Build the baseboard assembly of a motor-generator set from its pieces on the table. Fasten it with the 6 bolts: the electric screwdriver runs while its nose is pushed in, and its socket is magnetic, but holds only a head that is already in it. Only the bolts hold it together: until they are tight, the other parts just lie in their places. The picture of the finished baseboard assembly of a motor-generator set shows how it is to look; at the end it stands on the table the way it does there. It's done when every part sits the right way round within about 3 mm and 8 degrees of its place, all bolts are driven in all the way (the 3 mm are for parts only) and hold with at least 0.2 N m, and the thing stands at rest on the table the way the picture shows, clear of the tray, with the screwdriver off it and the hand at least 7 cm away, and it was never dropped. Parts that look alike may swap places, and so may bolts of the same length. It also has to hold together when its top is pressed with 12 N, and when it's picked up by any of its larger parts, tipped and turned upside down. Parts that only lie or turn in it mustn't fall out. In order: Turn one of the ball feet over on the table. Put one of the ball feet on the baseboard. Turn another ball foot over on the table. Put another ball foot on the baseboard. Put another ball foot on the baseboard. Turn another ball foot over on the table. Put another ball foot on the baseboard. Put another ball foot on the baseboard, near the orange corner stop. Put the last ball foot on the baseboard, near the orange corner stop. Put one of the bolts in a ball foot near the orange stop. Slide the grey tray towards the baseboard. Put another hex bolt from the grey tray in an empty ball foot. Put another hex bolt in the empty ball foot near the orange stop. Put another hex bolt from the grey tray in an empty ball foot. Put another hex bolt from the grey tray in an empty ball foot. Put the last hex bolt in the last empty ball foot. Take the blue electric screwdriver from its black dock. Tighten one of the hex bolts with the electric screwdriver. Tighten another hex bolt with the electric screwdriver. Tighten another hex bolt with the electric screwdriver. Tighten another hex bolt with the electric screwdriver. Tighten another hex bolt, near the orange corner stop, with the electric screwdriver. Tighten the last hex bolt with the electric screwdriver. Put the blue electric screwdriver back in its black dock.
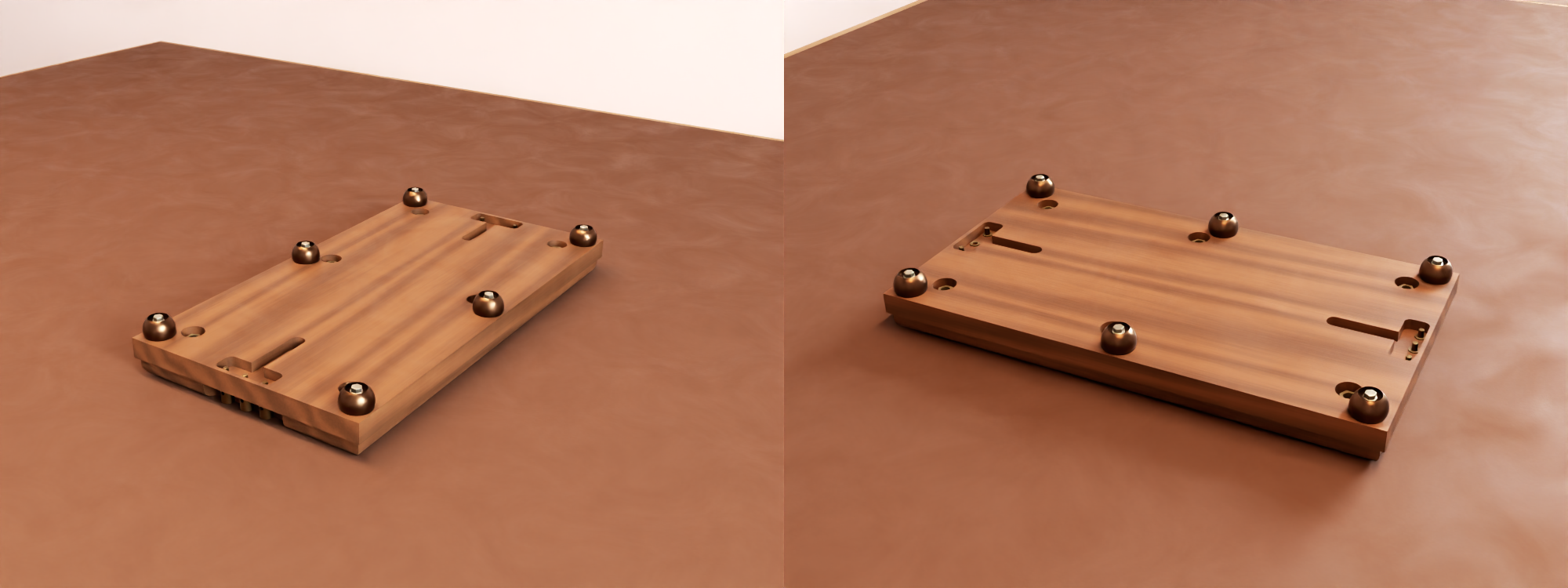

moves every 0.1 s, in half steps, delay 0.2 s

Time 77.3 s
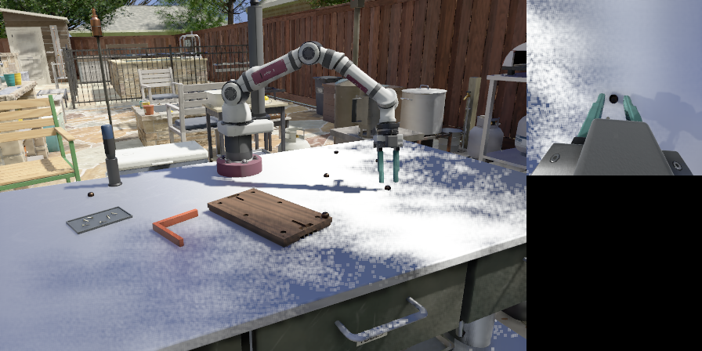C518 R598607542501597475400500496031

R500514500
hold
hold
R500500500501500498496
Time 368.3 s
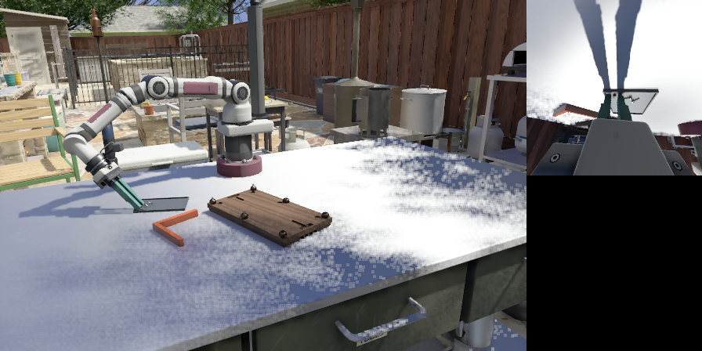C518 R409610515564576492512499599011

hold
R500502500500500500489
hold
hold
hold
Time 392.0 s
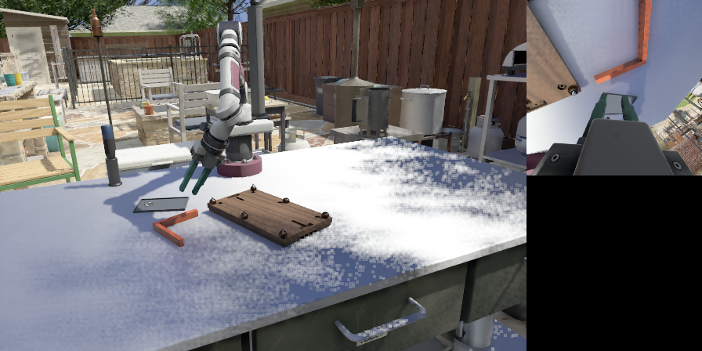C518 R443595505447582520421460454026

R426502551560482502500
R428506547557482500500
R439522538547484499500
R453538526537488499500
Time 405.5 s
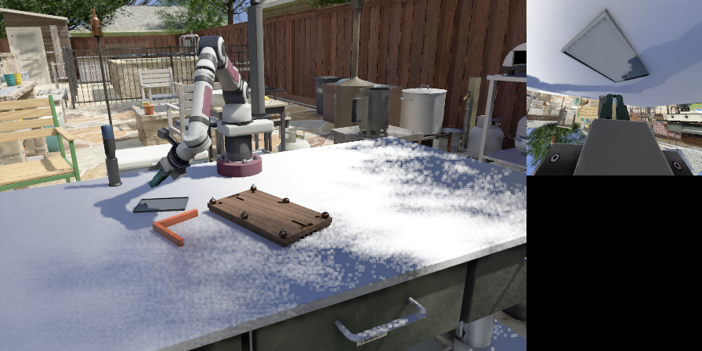C518 R422594525438567541442496419006

R620496476469482459500
R624498477471480453500
R625498475472480449500
R628496475473478445500
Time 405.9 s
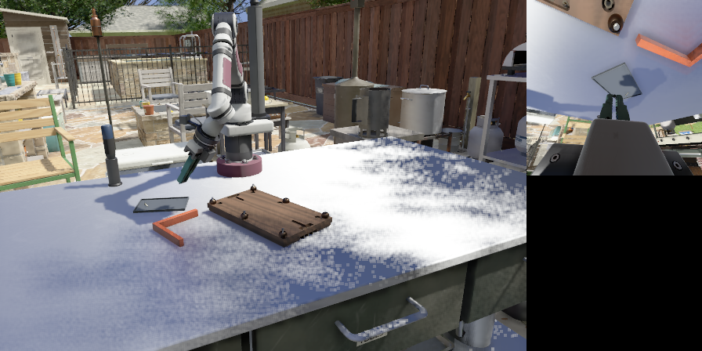C518 R446592520454587517452492413006

R628496475477478443500
R629498474481478441500
R628500472485478442500
R628498472488478442500
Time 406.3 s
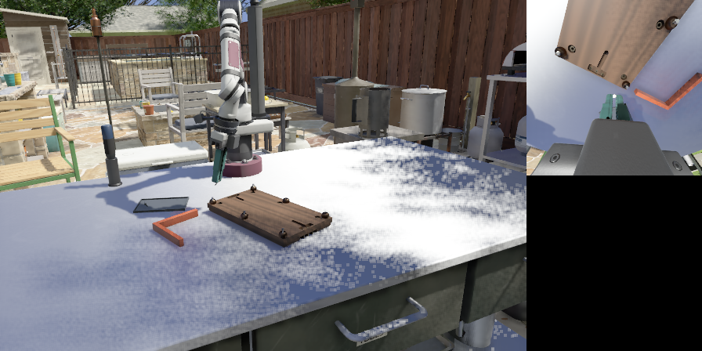C518 R469592516483598499461492408006

R628498472493478442500
R625500473496480445500
R619504478499482450500
R608510482500484456500
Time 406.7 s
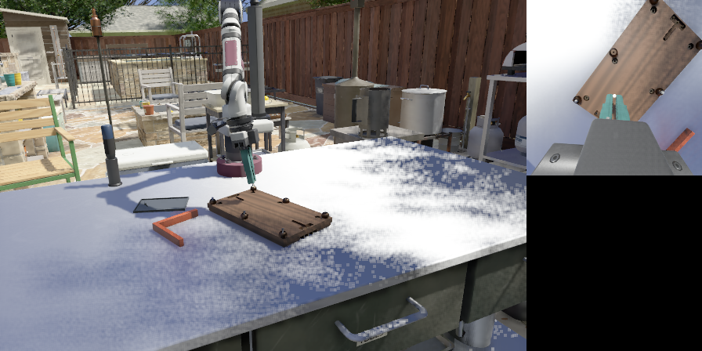C518 R498592510525597494475500403006

R574520488500490469500
R539528493501496483500
R513522497
R503512500
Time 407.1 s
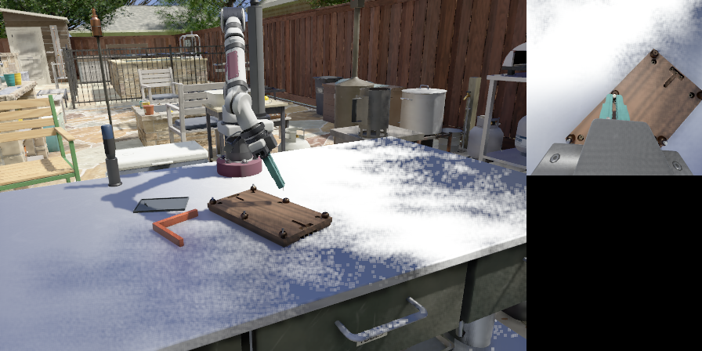C518 R514595507546589497484505401006

hold
hold
hold
hold
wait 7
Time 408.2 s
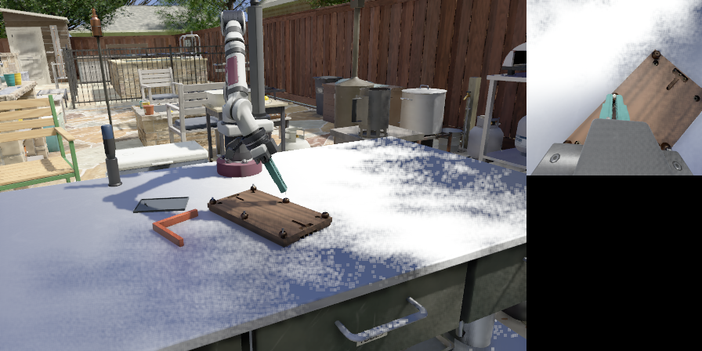C518 R514597507546589497484505402006

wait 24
R501506498498500499500
R501510498
R500510500
R498508499499500502500
R498506499
R500504500
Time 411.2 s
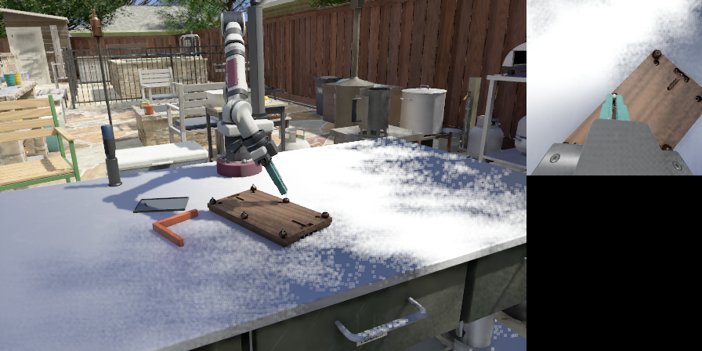C518 R514598507547588496484505401006

R500504500
R500504500
hold
R500502500
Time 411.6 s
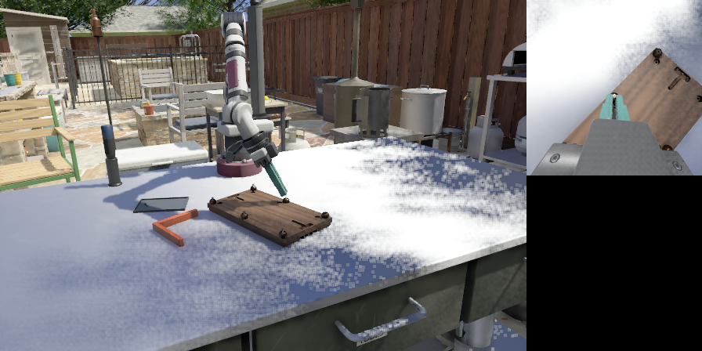C518 R514599507546589496484504401006

R500502500
R500504500
hold
R499504502
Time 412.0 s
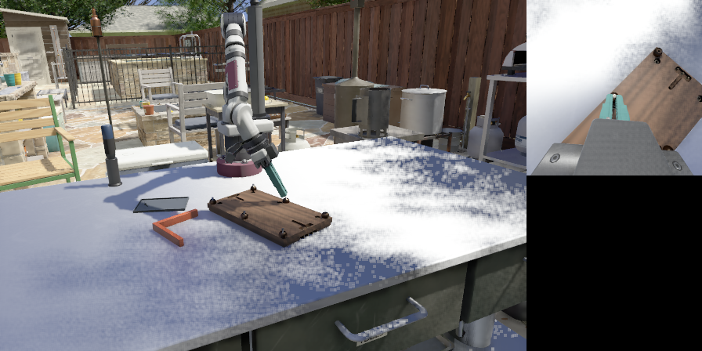C518 R514600507546589496484504401006

R499506502
hold
hold
hold
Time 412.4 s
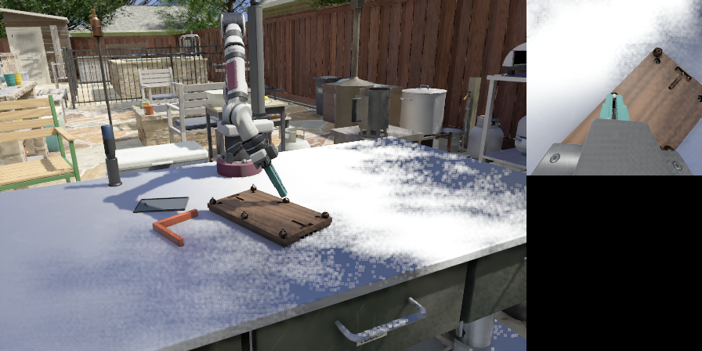C518 R514600507547588496484504401006

hold
hold
hold
hold
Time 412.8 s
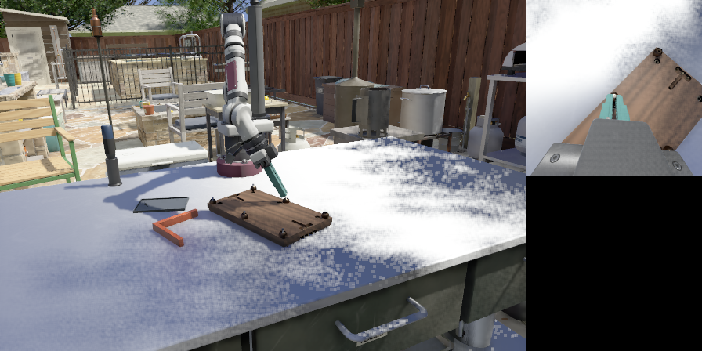C518 R514600507547588496484504401006

hold
hold
hold
R500504500
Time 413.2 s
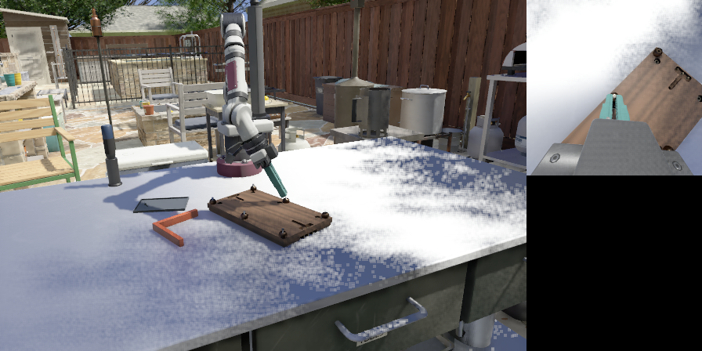C518 R514600507547588496484504401006

R500500500
R502498501
R502496501
hold
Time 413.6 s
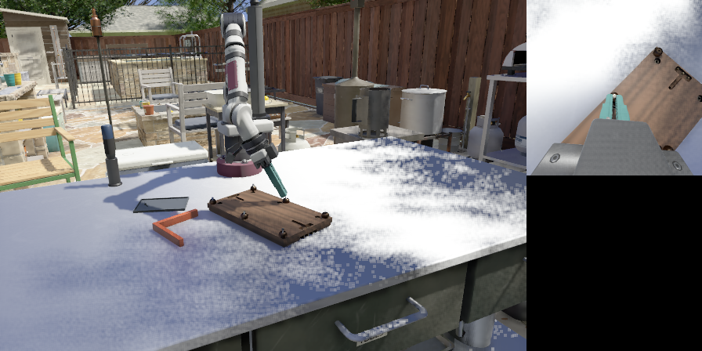C518 R514600507546589496484504401006

R499500502
hold
R500502500
hold
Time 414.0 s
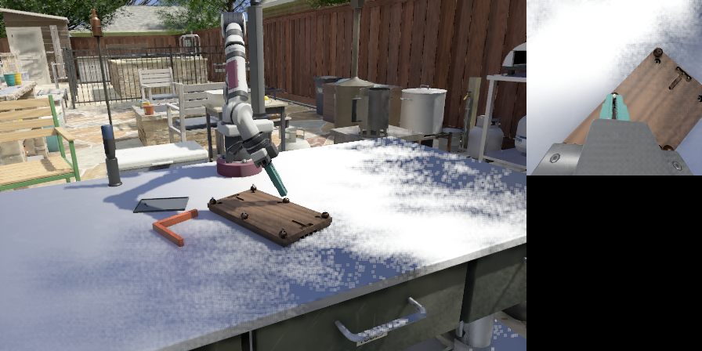C518 R514600507546589496484504401006

R500502500
R500502500
R500502500
R500502500
R500504500
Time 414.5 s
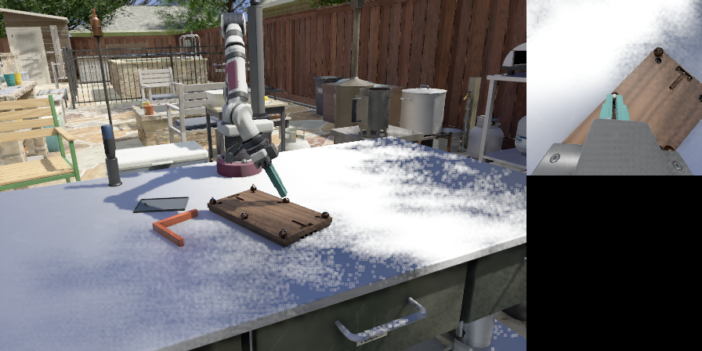C518 R514600507546589496484504401006

hold
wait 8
R500502500
R500504500
R500504500
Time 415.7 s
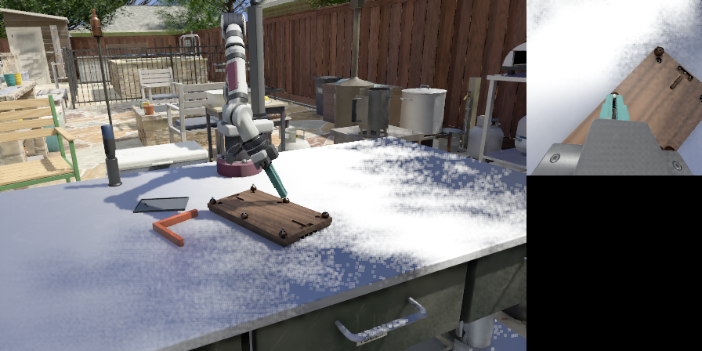C518 R514601507546589496484504401006

R502504501
hold
R500502500500500500515
R498502499500500500509
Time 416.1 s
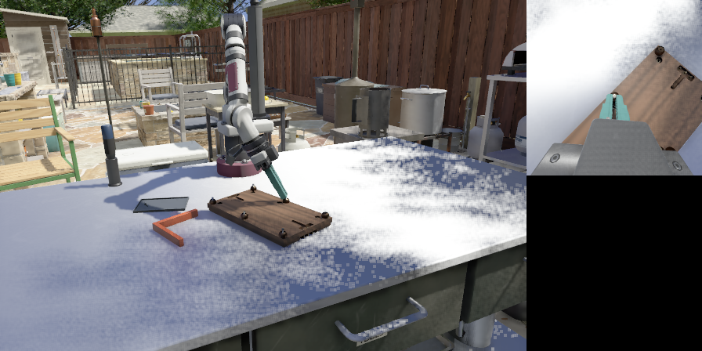C518 R514602507546589496484504401006

hold
R500500500
hold
hold
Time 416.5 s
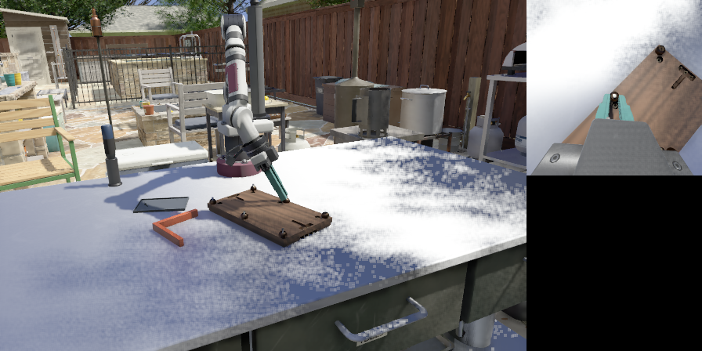C518 R514602507546589496484504401015

hold
hold
hold
hold
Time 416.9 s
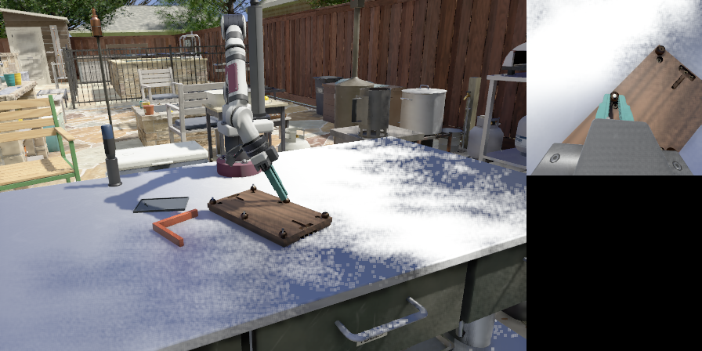C518 R514602507546589496484504401015

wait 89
R500488500
R498474499500500500504
R475462503500504500500
R442456507500510503503
R410466512499516507500
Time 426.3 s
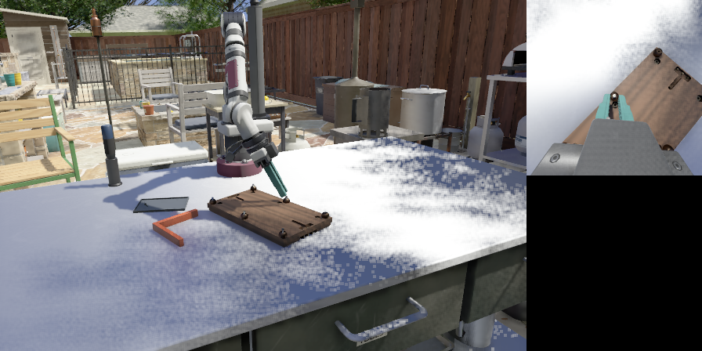C518 R514598507546589496483504401015

R392486518500520510500
R384500522501524511500
R381504522504524511503
R381504522504526511500
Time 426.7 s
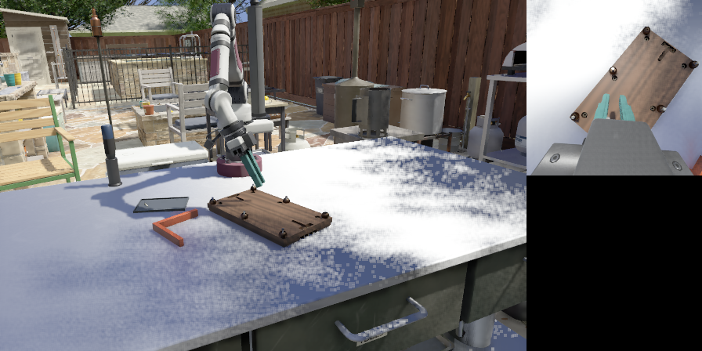C518 R495593510542590490472502404018

R380504524504526514505
R380504524504526514500
R382506525506528515500
R381506522507528513500
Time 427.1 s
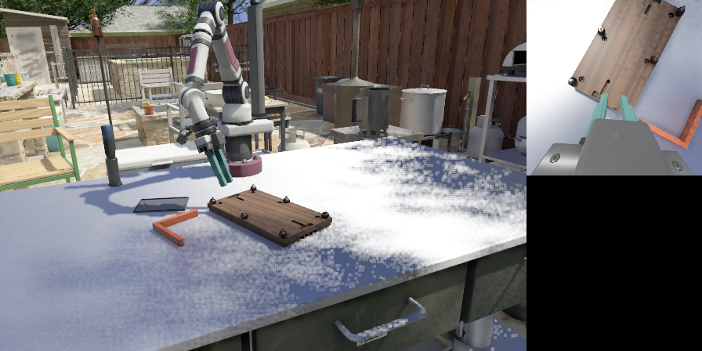C518 R468593515532593484453501412023

R381506520507528513504
R380506518507526513500
R380506518508526512500
R378504520507526511500
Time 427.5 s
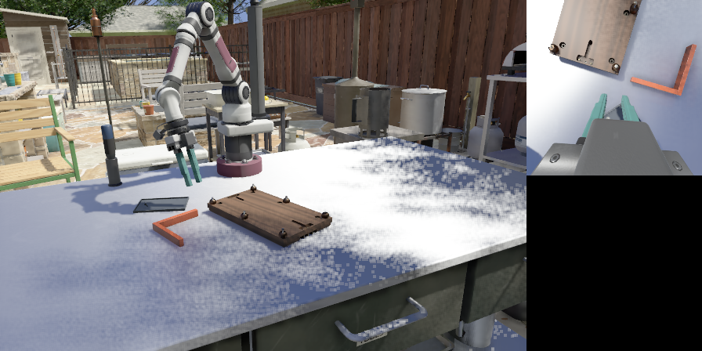C518 R444594519521596483437500423027

R380504521507526511503
R384508522508524509500
R394516523508520509500
R425524516505514507500
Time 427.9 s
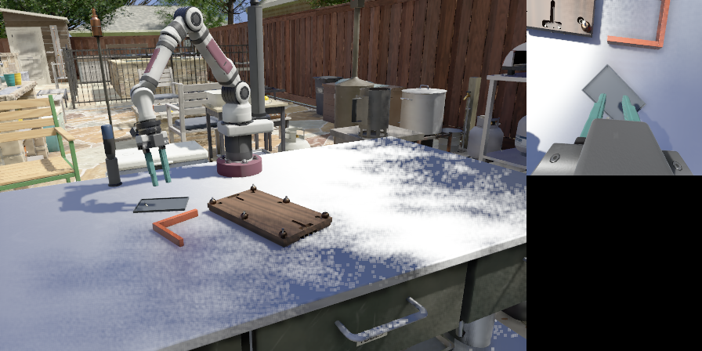C518 R420595523514598485424500435030

R460530509503508505500
R485524503
hold
hold
